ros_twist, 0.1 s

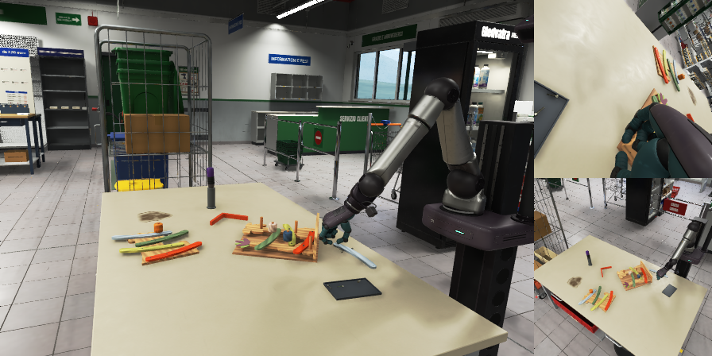R 534 -70 94, -14 -17 -97, 94 -33 -8, 5, tips 17 33 106, 18 61 108, 6 44 74, -10 40 66, -21 39 59. Base. Camera 1181 916 573, -37 -90 -22, -93 37 3

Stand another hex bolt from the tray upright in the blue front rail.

twist: {linear: {x: 0.013, y: 0.054, z: -0.018}, angular: {x: 0.13, y: -0.03, z: -0.70}}
gripper: {position: 0.004}
thumb: {thumb_x: 0.000, thumb_y: 0.000, thumb_z: 0.000}
index: {index_x: 0.000, index_y: 0.000, index_z: 0.000}
middle: {middle_x: 0.000, middle_y: 0.000, middle_z: 0.000}
ring: {ring_x: 0.000, ring_y: 0.000, ring_z: 0.000}
little: {little_x: 0.000, little_y: 0.000, little_z: 0.000}
cmd_vel: {linear: {x: 0.000, y: 0.000}, angular: {z: 0.00}}
